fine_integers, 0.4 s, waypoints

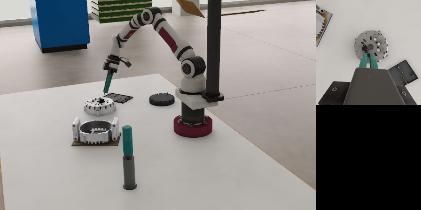R 287 -392 861, 35 14 -93, 2 -99 -14, 8. Camera 748 1583 1561, -32 -87 -36, -93 36 -2
28669,-39220,86062,-29502,159,-5401,815

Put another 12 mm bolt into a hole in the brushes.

29092,-38276,85773,-29887,-3995,-4671,0
